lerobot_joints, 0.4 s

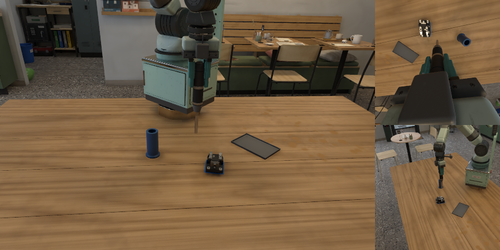R joints -3 40 65 115 -45 56 46, 264 298 267, -1 -1 -100, 70 -71 0, 31. Camera 868 742 508, -70 -55 -45, -63 77 3
{"j1.pos": -2.8, "j2.pos": 40.1, "j3.pos": 65.5, "j4.pos": 114.7, "j5.pos": -44.8, "j6.pos": 56.2, "j7.pos": 46.4, "grip.pos": 33}

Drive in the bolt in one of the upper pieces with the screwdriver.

{"j1.pos": -16.7, "j2.pos": 45.2, "j3.pos": 60.3, "j4.pos": 109.3, "j5.pos": -48.0, "j6.pos": 55.8, "j7.pos": 55.1, "grip.pos": 0}
